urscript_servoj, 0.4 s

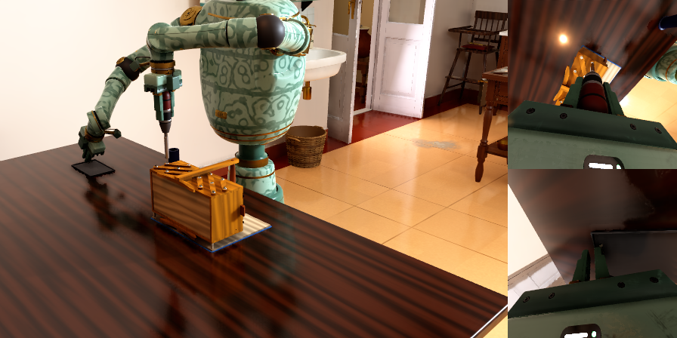R joints 53 40 -78 76 72 -111 82, 461 -398 23, -2 -58 -82, 3 82 -58, 10. L joints 109 33 -104 93 -110 100 -48, 501 163 311, 0 0 -100, -97 -26 0, 35. Torso joints 370. Base. Camera 1432 1478 757, -65 -67 -36, -72 70 1
servoj([0.9200, 0.7009, -1.3642, 1.3341, 1.2540, -1.9434, 1.4349]) # right
rq_move(232) # right
servoj([1.9075, 0.5837, -1.8148, 1.6300, -1.9122, 1.7455, -0.8369]) # left
rq_move(173) # left
set_torso([0.370])
set_base([0.000, 0.000, 0.0000])

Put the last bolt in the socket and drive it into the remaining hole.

servoj([0.9203, 0.6838, -1.3642, 1.3238, 1.2585, -1.9544, 1.4470]) # right
servoj([1.9005, 0.5805, -1.8155, 1.6270, -1.9141, 1.7394, -0.8340]) # left
rq_move(196) # left
